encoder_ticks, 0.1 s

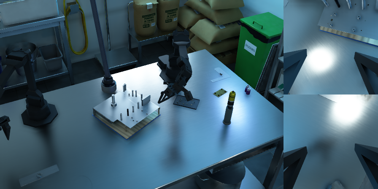R joints -43 -4 110 15 65 102, 357 -684 154, 29 5 -96, 47 -88 9, 66. L joints 25 25 68 39 78 54, 477 140 200, -10 -62 -77, -59 67 -46, 66. Camera 1635 -504 1308, -71 32 -63, 42 91 -1
1555,2004,3297,2222,2783,3207,66,2331,2337,2818,2488,2934,2657,66

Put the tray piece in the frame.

1464,1986,3344,2235,2749,3254,66,2331,2337,2818,2488,2934,2657,66
